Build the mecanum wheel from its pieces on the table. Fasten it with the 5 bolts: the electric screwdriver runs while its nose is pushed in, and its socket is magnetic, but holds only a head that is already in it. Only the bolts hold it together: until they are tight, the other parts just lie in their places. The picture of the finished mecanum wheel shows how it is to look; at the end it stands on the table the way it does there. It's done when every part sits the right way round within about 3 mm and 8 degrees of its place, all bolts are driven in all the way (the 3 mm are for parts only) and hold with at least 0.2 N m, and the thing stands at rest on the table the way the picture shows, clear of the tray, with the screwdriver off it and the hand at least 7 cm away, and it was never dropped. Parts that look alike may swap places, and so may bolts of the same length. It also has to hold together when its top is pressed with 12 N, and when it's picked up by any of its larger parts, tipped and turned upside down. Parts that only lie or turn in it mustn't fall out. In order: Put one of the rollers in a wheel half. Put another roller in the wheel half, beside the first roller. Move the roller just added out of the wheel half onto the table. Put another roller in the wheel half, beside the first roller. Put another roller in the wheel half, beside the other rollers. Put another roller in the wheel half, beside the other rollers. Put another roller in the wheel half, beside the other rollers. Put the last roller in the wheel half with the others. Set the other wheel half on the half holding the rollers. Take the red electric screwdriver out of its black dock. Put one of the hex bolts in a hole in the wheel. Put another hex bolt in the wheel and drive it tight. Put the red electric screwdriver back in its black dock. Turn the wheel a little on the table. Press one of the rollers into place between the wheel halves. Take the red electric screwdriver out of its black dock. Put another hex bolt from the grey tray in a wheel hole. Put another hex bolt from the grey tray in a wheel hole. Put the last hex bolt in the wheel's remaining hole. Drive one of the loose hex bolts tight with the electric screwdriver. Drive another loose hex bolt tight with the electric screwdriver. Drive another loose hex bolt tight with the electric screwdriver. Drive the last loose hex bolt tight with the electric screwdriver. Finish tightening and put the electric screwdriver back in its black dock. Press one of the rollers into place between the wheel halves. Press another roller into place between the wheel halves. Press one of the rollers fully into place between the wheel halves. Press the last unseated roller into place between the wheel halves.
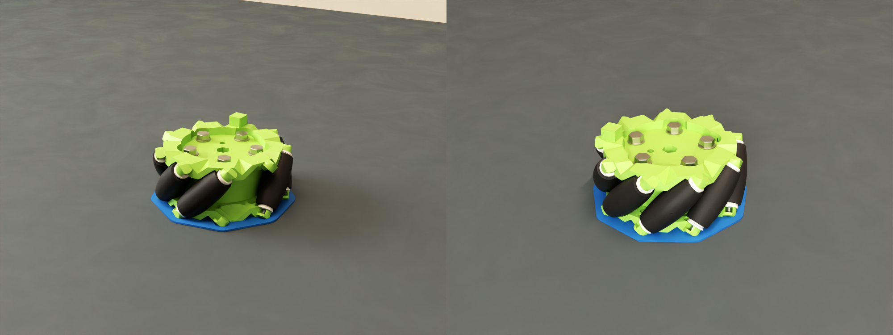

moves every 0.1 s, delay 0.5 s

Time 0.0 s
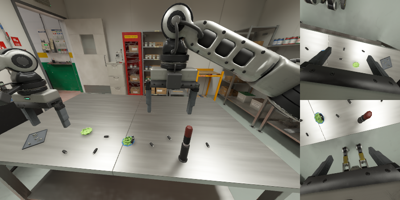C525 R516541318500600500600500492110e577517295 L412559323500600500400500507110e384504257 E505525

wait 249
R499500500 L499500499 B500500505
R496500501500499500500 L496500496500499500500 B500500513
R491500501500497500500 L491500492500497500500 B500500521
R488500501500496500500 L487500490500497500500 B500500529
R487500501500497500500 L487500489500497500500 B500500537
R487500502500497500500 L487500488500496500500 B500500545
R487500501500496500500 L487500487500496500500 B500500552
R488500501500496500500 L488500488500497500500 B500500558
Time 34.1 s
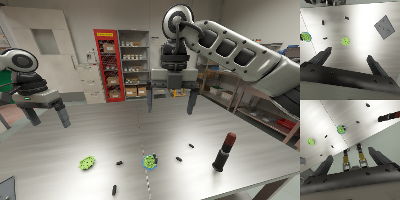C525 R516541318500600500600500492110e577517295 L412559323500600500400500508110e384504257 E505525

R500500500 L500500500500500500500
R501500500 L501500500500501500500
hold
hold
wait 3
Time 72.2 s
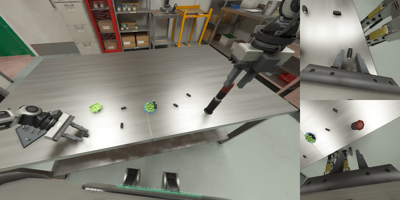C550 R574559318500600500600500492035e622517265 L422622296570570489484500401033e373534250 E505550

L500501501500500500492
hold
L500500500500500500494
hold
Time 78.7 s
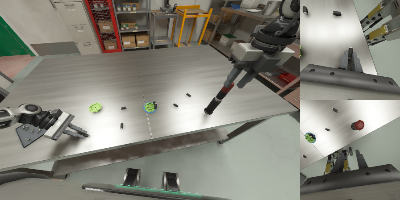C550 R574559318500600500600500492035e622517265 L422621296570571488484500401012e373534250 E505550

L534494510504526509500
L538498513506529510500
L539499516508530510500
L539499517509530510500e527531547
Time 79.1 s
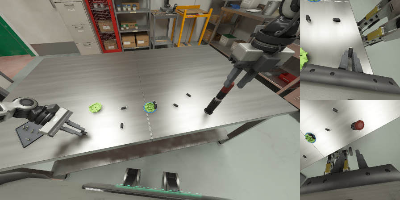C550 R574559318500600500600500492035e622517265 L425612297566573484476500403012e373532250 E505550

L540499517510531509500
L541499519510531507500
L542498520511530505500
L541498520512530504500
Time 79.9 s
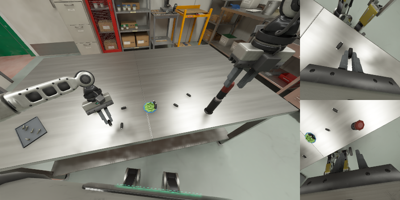C550 R574559318500600500600500492035e622517265 L454609309522590464414501449012e390555280 E505550

L545498521512531497500e538493521
L545497520512531496500
L544497519512529495500
L539498517510526494500
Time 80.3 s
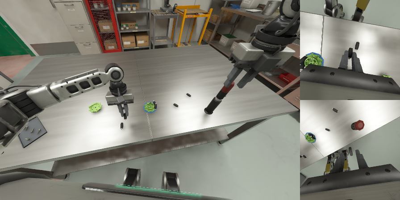C550 R574559318500600500600500492035e622517265 L472609318503597474400501493012e408558295 E505550

L533499515508523495500
L524499511505516496500
L515499507503510497500
L507499503
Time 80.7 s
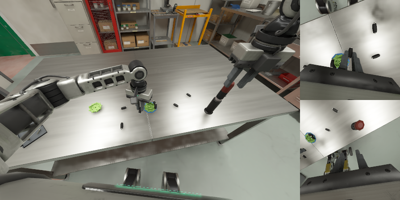C550 R574559318500600500600500492035e622517265 L491608327499600492408502539012e425556305 E505550

hold
hold
hold
hold
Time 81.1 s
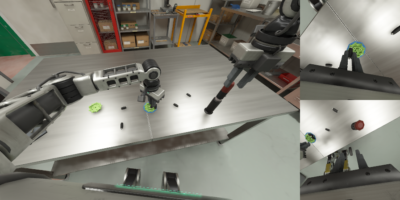C550 R574559318500600500600500492035e622517265 L505607333505600503426501567012e435555308 E505550

hold
hold
hold
hold
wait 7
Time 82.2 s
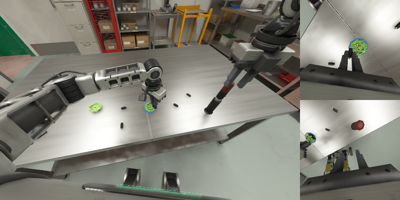C550 R574559318500600500600500492035e622517265 L507607334506600504428502570012e435555308 E505550

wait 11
L500501500
L500503500500501500500
L499506500
L499511500500502500500
L498516500500503500500
L498516499
L498513499500501500500
L499509499
L500506500
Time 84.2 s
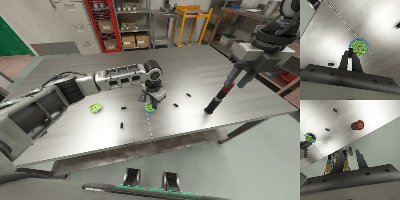C550 R574559318500600500600500492035e622517265 L507609334507600504429502570012e435556308 E505550

L500503500
hold
hold
hold
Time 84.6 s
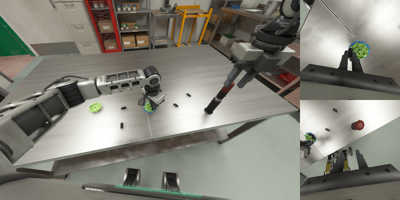C550 R574559318500600500600500492035e622517265 L506615334507600504431502572012e435558306 E505550

hold
hold
hold
hold
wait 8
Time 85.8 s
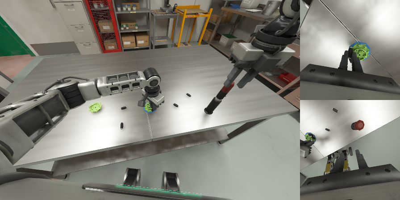C550 R574559318500600500600500492035e622517265 L506616334507600504431502572012e435559306 E505550

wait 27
L500501501501501500500
L501502501
L501503501
L501503501
L501502501
L500502500
hold
L499501500
hold
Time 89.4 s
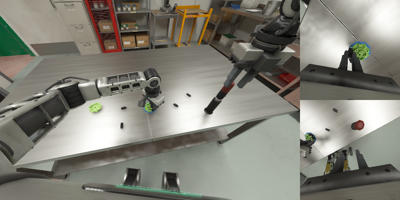C550 R574559318500600500600500492035e622517265 L506617334507600505432501573012e435559306 E505550

hold
hold
hold
hold
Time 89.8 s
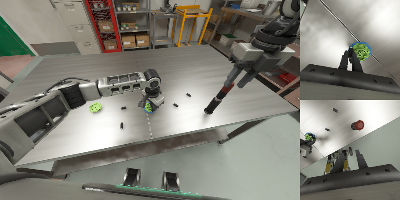C550 R574559318500600500600500492035e622517265 L507618334507600505432501573012e436560306 E505550

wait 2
L500501500
L500501501500500500500
L501501501501500499500
L501501501502500497500
L501500501503500496500
L501500501503500496500
L501500500503500497500
L501501500502500498500
L500501500
L499502500499500501500
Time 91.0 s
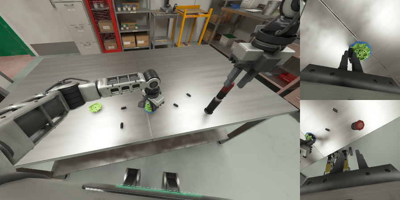C550 R574559318500600500600500492035e622517265 L507618335509599506432501573012e435560305 E505550

L499503500498500502500
L499503500498499502500
L499504500498499501500
L499503500
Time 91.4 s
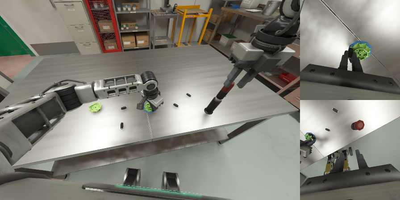C550 R574559318500600500600500492035e622517265 L507618335513599510432502573012e432561305 E505550

L499503500499500501500
hold
hold
hold
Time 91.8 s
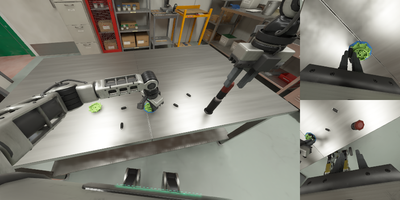C550 R574559318500600500600500492035e622517265 L507618335511599508431502572012e433561305 E505550

hold
hold
hold
L499502500
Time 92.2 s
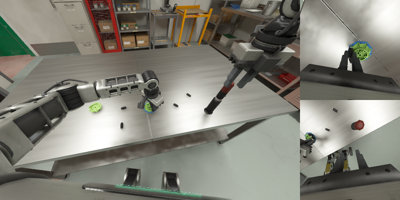C550 R574559318500600500600500492035e622517265 L507618335511599507431502572012e434561305 E505550

L499501499
hold
L499500499500500501514
L499500499500500501510
hold
L500500500
hold
L501497500
L500493501
L500488502499500500505
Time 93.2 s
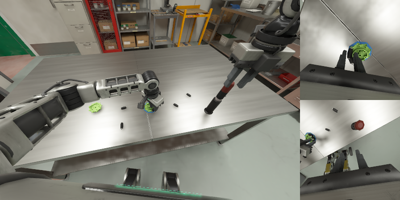C550 R574559318500600500600500492035e622517265 L507618335510599507431502572022e434561305 E505550

L499485503499500500506e500490504
L500485507499500502500
L500487514498500504504
L501490519496500505500
L501493522496500506500
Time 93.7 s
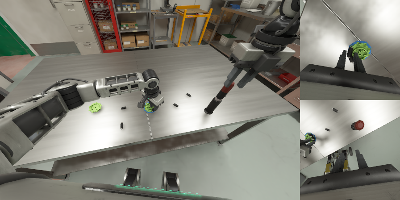C550 R574559318500600500600500492035e622517265 L507616335510599507431502572022e434560305 E505550

L501496518497500505500
L501498512498500503500
L500498506
L500499502500500500505
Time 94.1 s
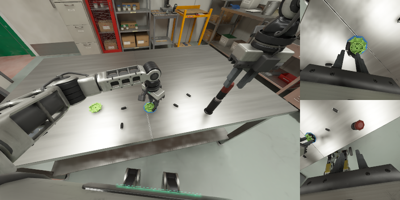C550 R574560318500600500600500492035e622517265 L507611339506600504431501572032e436556307 E505550

hold
L500501500500500500496
hold
hold
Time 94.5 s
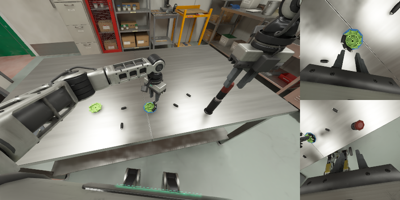C550 R574560318500600500600500492035e622517265 L507609346500600500431500572032e445552310 E505550

hold
hold
hold
hold
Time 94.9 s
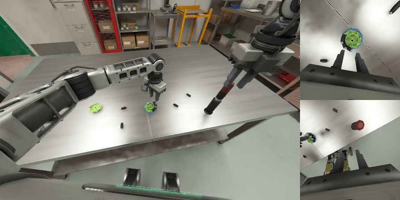C550 R574560318500600500600500492035e622517265 L507609346500600500431501572033e445552310 E505550

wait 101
L500499500
L499497500500499500500
L498494500500498501500
L494493499498492502500
L491493497497486503500
L485495496495477504500
L480497494492471504500
L477501493490466504500e488502499
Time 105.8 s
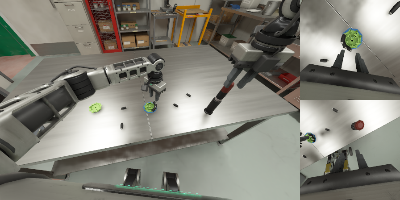C550 R574560318500600500600500492035e622517265 L507608346500600500430500572033e444552310 E505550

L476502493490465503500
L476502494490464502500
L477502493489464501500
L478503493489464500500
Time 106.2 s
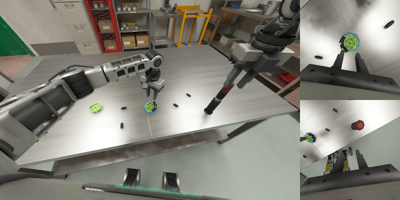C550 R574560318500600500600500492035e622517265 L502606345496600493414500551033e443552310 E505550

L479503493489464498500
L480502493490464496500
L481502494490464495500
L481503495491464494500e464509480
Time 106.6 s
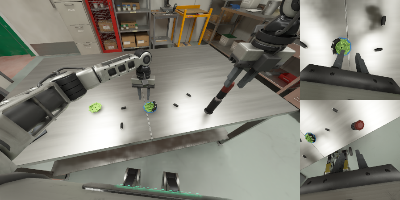C550 R574559318500600500600500492035e622517265 L492606342501597477400501501033e437553309 E505550

L481502496492464493500
L480501498493464492500
L480501499494464491500
L481501499496464490500
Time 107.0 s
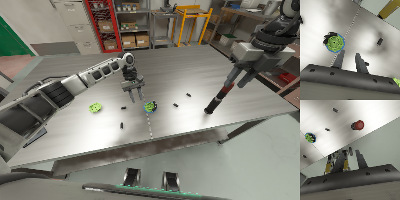C550 R574559318500600500600500492035e622517265 L483607339520592468414501450033e425558304 E505550

L481501499497464489500
L480502501498465489500
L480504502499467490500
L484507502500473492500
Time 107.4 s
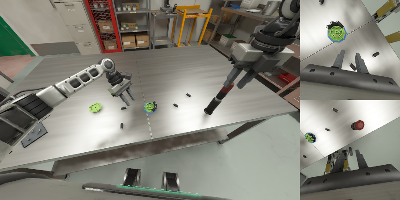C550 R574560318500600500600500492035e622517265 L474608337546585475452500412033e410563294 E505550

L488510501501480494500e483494477
L492511501501488497500
L496510500500495499500
L499506500500499499500
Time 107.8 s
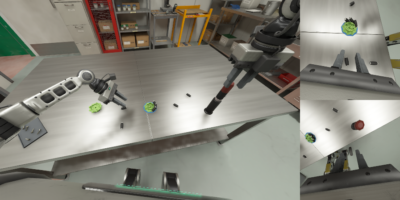C550 R574560318500600500600500492035e622517265 L466609337565576502503500400033e394565277 E505550

hold
hold
hold
hold
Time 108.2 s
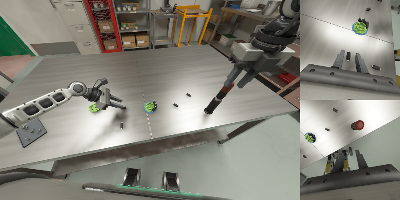C550 R574559318500600500600500492035e622517265 L461613338567571520529500404033e386563266 E505550

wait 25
L500502500500498500500
L500505499500497500500
L500510499500497500500
L499513500500497500500
L500514499500497500500
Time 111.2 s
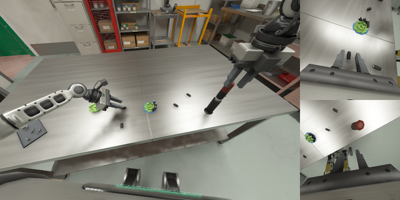C550 R574559318500600500600500492035e622517265 L461614338568571520529500404033e386563266 E505550

L500513499
L500509500
L499506501
L499504501
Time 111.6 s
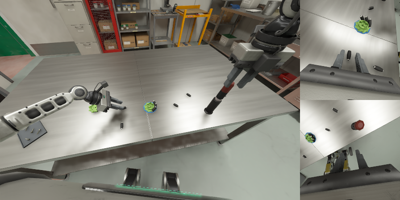C550 R574559318500600500600500492035e622517265 L461617338567571523533500406033e386564265 E505550

L500503500
hold
hold
hold
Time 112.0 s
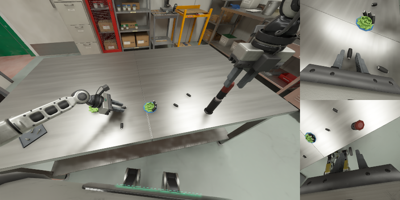C550 R574559318500600500600500492035e622517265 L461621337567571524535500406033e387566264 E505550

hold
hold
hold
hold
hold
hold
L500502500
hold
L500503500
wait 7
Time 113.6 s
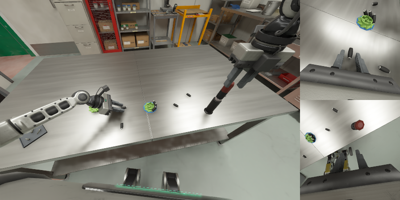C550 R574559318500600500600500492035e622517266 L461622338567570525535500406033e387566264 E505550

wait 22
L500500500
L500497501500501501492
hold
L500498500500500500497
hold
hold
L500500501500500500492
hold
L501500500500500500494
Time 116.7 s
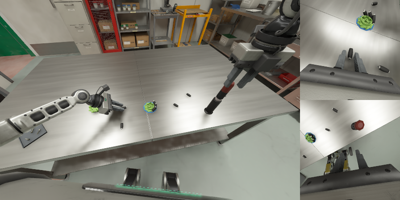C550 R574559318500600500600500492035e622517265 L461621338566571524534500406022e387566265 E505550

hold
L500500500
hold
L500500500500500500495
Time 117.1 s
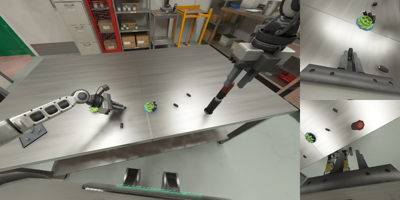C550 R574559318500600500600500492035e622517265 L461621338567571524534500406014e387566265 E505550

L500500500
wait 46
L500498500
L500495500
L501489500
L501483500500502500500
L502479500500505501500
L504480498499511503500
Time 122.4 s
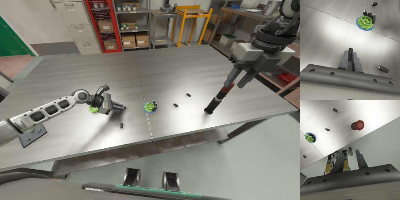C550 R574559318500600500600500492035e622517265 L461621338567571524534500406012e387566265 E505550

L508484496499518505500
L511491494499527506500
L513496493500533508500
L514498493501536509500
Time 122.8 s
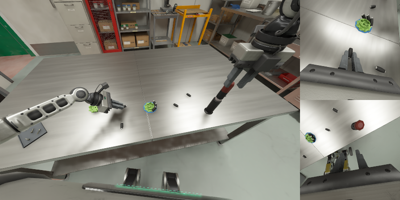C550 R574559318500600500600500492035e622517265 L461617338567571523533500406012e387564265 E505550

L514499493502537509500
L513499494503537509500
L512499495505537508500
L512499495506537507500
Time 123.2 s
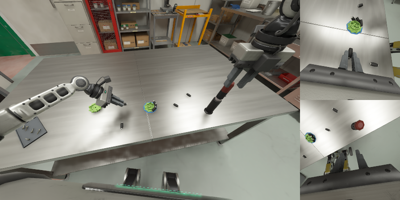C550 R574559318500600500600500492035e622517265 L464610336566575505508500400012e390564272 E505550

L513499496507537507500
L513499498507537506500e528490523
L513498499508537505500
L512498500509537503500
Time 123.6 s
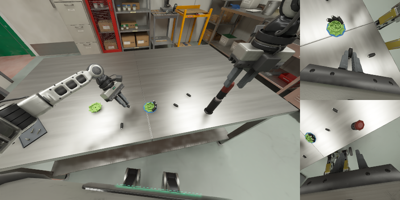C550 R574559318500600500600500492035e622517265 L471609333547584473449501414012e405564290 E505550

L513499500509537502500
L513499500509537501500
L514499500509537500500
L515498501509536498500
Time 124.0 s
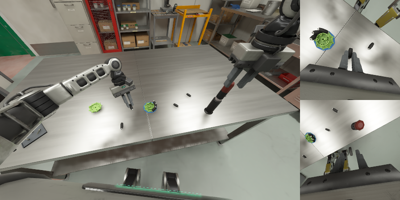C550 R574559318500600500600500492035e622517265 L475609332524590463414501448012e415561298 E505550

L516498501509537496500
L516498502509537495500e507492505
L517499501508537495500
L518498501506537494500
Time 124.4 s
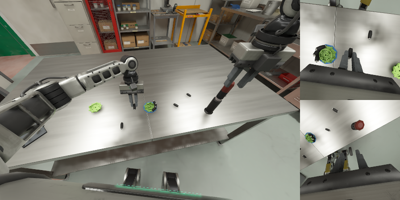C550 R574559318500600500600500492035e622516265 L482608332499596471400501508012e426557304 E505550

L518498500505537493500
L518498500505537492500
L517500500504535491500
L515503500502530492500
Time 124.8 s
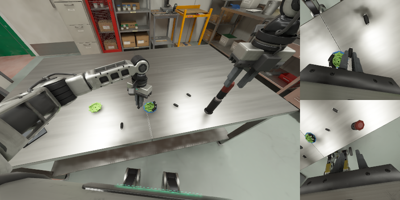C550 R574559318500600500600500492035e622517265 L487607332492599485416501554012e429556306 E505550

L511508500501523494500
L508514500501515496500
L505518500501508498500
L502517499
